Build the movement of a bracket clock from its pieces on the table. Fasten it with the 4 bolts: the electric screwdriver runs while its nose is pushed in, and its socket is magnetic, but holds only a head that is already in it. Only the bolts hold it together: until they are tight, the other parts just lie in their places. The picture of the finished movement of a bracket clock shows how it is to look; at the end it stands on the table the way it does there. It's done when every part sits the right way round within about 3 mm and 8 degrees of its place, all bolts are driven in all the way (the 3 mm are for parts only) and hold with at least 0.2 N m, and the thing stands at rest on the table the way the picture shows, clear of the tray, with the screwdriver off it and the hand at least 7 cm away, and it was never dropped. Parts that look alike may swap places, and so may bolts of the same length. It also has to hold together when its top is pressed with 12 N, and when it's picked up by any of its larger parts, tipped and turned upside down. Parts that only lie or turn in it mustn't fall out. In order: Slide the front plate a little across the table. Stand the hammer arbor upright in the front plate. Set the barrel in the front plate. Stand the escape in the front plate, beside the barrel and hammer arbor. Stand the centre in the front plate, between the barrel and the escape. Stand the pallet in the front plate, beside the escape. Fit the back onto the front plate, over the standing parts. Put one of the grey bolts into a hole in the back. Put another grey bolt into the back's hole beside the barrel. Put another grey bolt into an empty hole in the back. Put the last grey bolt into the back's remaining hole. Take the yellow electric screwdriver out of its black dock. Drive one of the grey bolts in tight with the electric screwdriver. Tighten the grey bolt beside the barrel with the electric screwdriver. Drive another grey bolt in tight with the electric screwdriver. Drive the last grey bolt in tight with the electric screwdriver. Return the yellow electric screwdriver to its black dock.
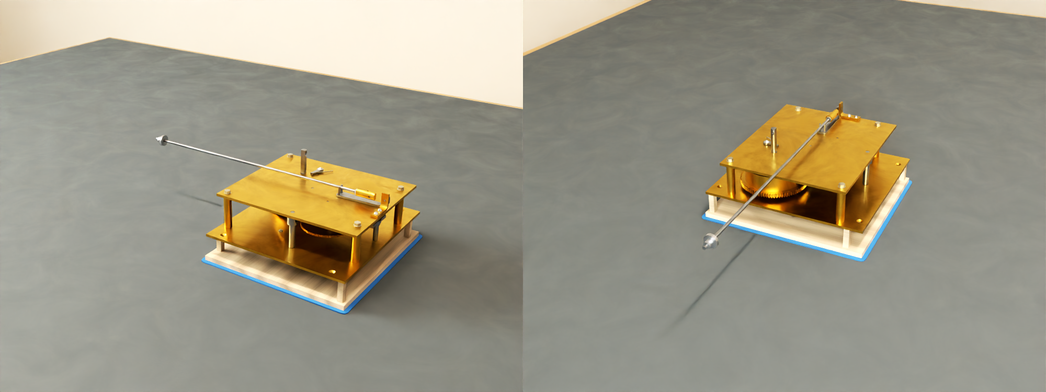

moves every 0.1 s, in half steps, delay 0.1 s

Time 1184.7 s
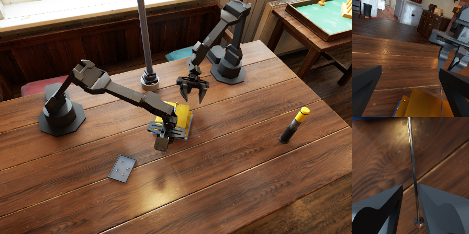C552 R509731397501600499595498470015 L539706437504519402405471491059

hold
R504474499500500494497
R504474499
R504474499497500495497
hold
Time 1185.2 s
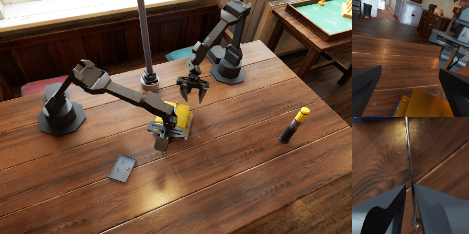C552 R509731397502600499595498470009 L539706437504519402405471491059

R504474499497500495497
hold
hold
R505474497500502494507
hold
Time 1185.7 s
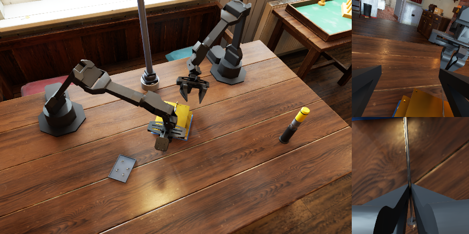C552 R509731397501600499596498471002 L539706437504519402405471491059

hold
hold
R505474497497502495507
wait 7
R503474497
R503474497499502496500
hold
hold
hold
R505474495498500493500
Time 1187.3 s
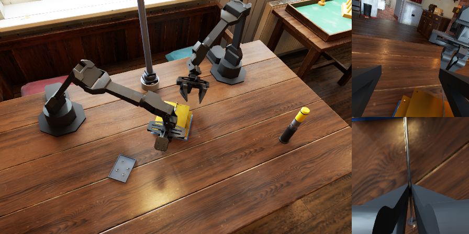C552 R509731397501600499595499470002 L539706437504519402405471491059

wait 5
R505474497498500493516
hold
hold
R504472499
hold
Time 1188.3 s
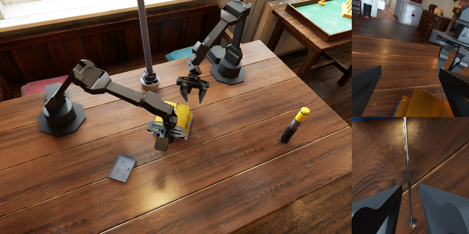C552 R509731397501600499595499470018 L539706437504519402405471491059

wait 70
R507456498 L505490497502504499500
R507424496498500491500 L520502495513508491500
R506394493498504491500 L533512495523514484500
R501374488499514489500 L542512498528518483500
R495380480501526490500 L541514503530522484500
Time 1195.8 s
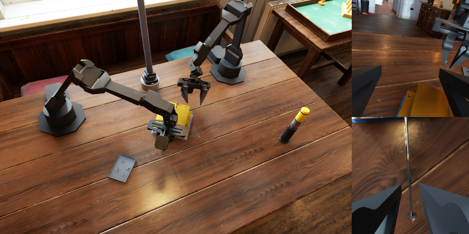C552 R509728397500600499595499470018 L540709437501525403403478493059

R489404472503536490500 L535516508529526485500
R484436468504542495500 L532518513527528485500
R480464469505544497500 L530516519527530487500
R479480471506544500500 L528514525524534488500
R479490473506544502500 L525510530521536491500
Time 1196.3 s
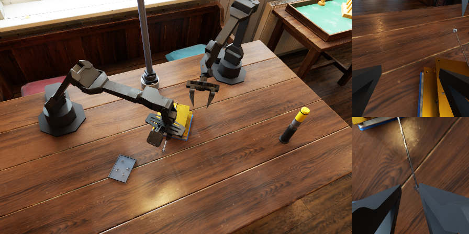C552 R507718393500600502587501452018 L547715438491545411401492506059

R476496474508544502496 L521506535518540495500
R474502474507544504500 L516500540516542496500
R477504473507544504500 L510494545511544499500
R477500473505544504500 L507488550506544502500
R477500473505544504500 L505486555503544505500
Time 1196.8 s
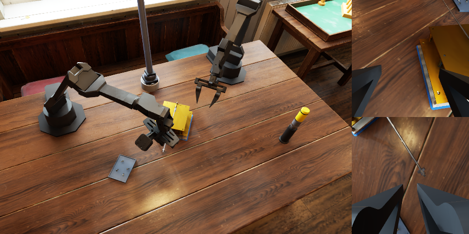C552 R502719388498600507566507425014 L552720445471561426406498535059

R476502474507544504500 L502482559499546504500
R476498474507544504500 L500478558496546505500
R476498474507546506500 L498470558493544509500
R474498474507544506500 L498466558489542509500
R476500476507544506500 L497466555487540511500
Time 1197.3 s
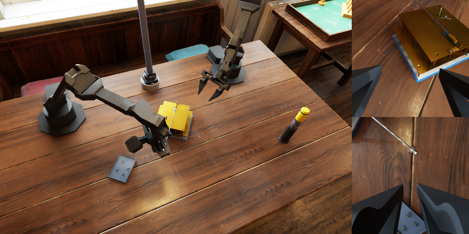C552 R498721383497599512539512409014 L553719457449561439422496562059

R476498476507544506500 L496470545487532509500
R475498478505544505500 L496476528
R477498479505544505500
R477498479507544506500 L498486501
R479494477505544505500
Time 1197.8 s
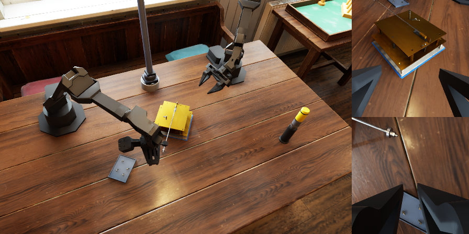C552 R493722378496598517508517402014 L552715465436556448436497576059

R477496477507544506500 L499490498
R477498477507544506500
R476498476507544506500
R476496476506544508500
R475496478506544508500
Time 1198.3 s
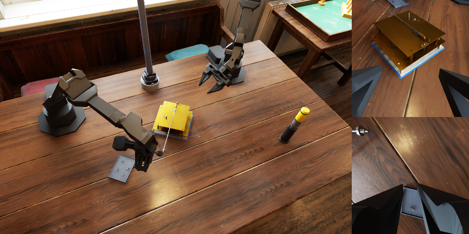C552 R489723374497598521479520404014 L552715465435556448436497577059

R474496480508544509500
R476496481508544509500
R476496481508544509500
R474496482506544508500
R474496482505542510500
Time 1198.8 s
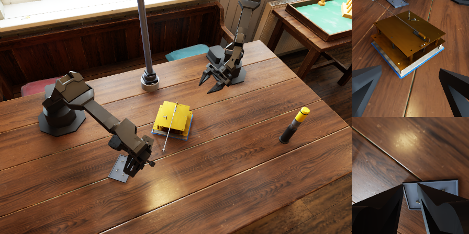C552 R484724369498596527446522419014 L552715465435556448436497577059

R474494482505542510500
R476492483506542508500
R476494483508544509500
R476494481508544509500
R476494481507544510500
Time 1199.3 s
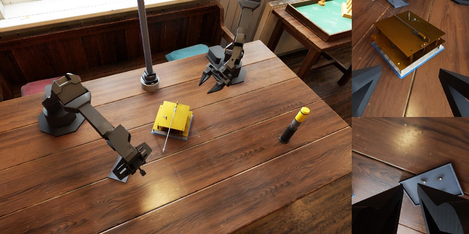C552 R479725366499595532423520440014 L552715465435556448436497577059

R474496480507542510500
R474496482507542510500
R474496482507542510500
R473496484509542511500
R473496484509542511500
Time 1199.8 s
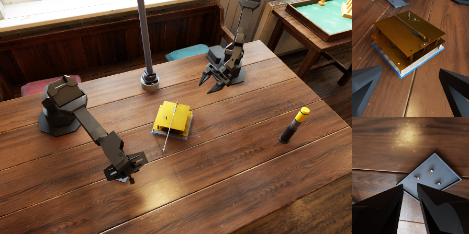C552 R474726362502593536407515467014 L552715465435556448436497577059

R473498486509542513500
R475498487509542513500
R476498489509542513500
R478500490509542511500
R478502490507542510500
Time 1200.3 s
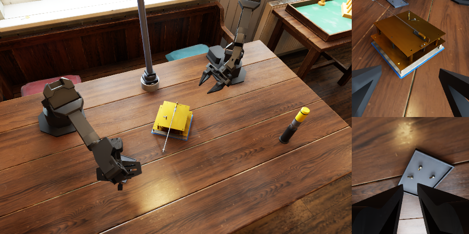C552 R469727359505591541400506497014 L552715465435556448436497577059

R481508493506540508500
R487514501503534505500
R495518511499524502500
R503518520
R507508519
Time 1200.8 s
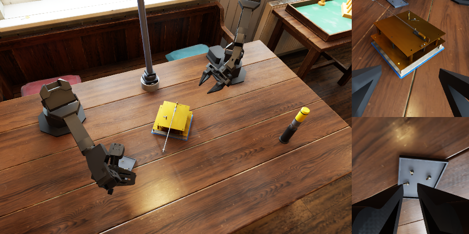C552 R465733359508589545403497523014 L552715465435556448436497577059

R511492513493500494500
R511482505
R507478498
R505478495495500495500
hold
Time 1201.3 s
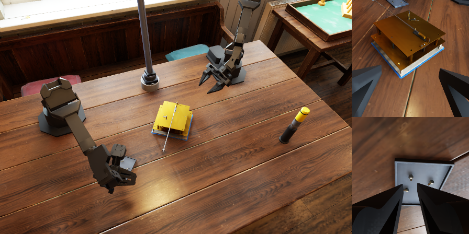C552 R465738362508589545403496524014 L552715465435556448436497577059

hold
hold
R504476495
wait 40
R506490502
R505508510497498497500
R507524519
R508530523499498498500
R508526523
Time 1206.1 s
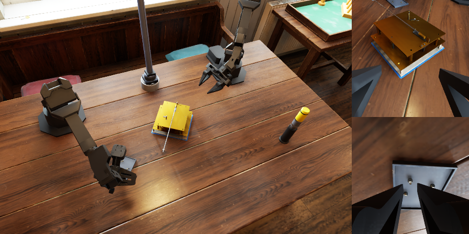C552 R465740363508589545403497524014 L552715465435556448436497577059

R508520517
R505510510
R507502506
R506494502
R505486497497498497500
